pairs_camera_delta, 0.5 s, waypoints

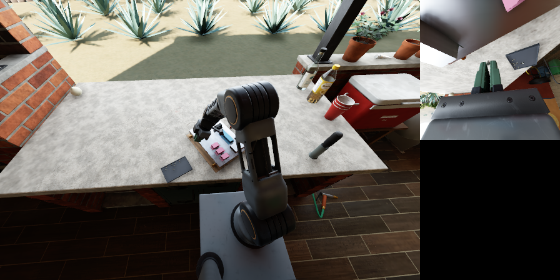R -68 -7 777, -41 60 69, 22 80 -57, 6. Base. Head -4 54. Camera 716, 0 -59 -81

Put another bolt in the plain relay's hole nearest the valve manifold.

position x=+59 y=-55 z=+36 rotation rx=+6.9 ry=+5.3 rz=-25.2 grip=-6 | base forward=+0 left=+0 turn_left=+0.0 | head pan=-0.1 tilt=+0.0
